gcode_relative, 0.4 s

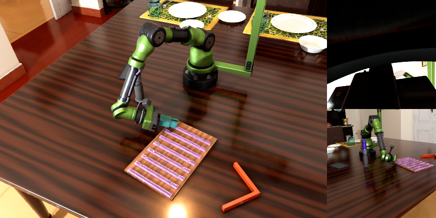R 359 13 36, -35 88 -31, -93 -36 0, 5. Camera 1064 321 819, -66 -33 -68, -41 91 -4

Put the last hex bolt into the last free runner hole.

G91 G1 X-1.8 Y-1.7 Z1.9 A0.0 B0.0 C0.0 S4.7
